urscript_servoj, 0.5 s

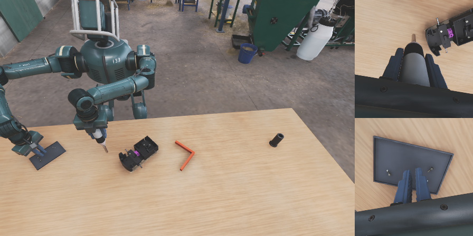R joints 108 59 -124 92 -75 70 -40, 478 -343 47, -1 10 -99, 92 -40 -5, 8. L joints 105 1 -85 50 -81 103 -130, 548 0 247, 0 0 -100, 1 100 0, 37. Torso joints 285. Base. Camera 1007 230 863, -64 15 -75, 16 99 6
servoj([1.8903, 1.0251, -2.1627, 1.6033, -1.3107, 1.2153, -0.6895]) # right
rq_move(235) # right
servoj([1.8363, 0.0147, -1.4918, 0.8775, -1.4163, 1.8006, -2.2659]) # left
rq_move(170) # left
set_torso([0.285])
set_base([0.000, 0.000, 0.0000])

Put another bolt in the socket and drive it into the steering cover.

servoj([1.9206, 1.0537, -2.1934, 1.6283, -1.4068, 1.2524, -0.3054]) # right
rq_move(234) # right
servoj([1.8383, 0.0141, -1.4911, 0.8765, -1.4159, 1.8024, -2.2658]) # left
rq_move(255) # left
